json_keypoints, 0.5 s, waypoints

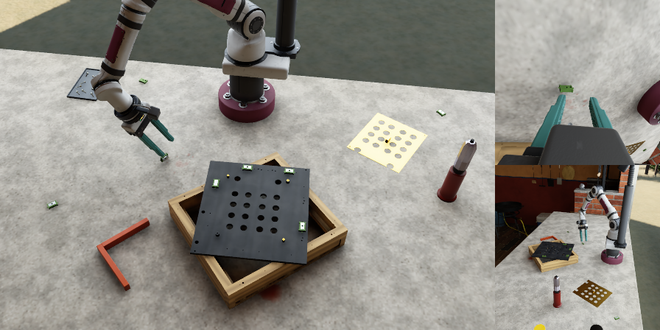R 254 -183 48, -18 40 -90, -88 34 33, 38. Camera 1135 170 966, -67 -10 -73, -15 99 0
{"arm": {"points": [276.0, -230.6, 156.3, 279.3, -192.7, 38.9, 228.4, -173.2, 58.0]}}

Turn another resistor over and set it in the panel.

{"arm": {"points": [284.4, -175.8, 164.3, 284.1, -192.9, 42.1, 233.5, -167.2, 52.2]}}
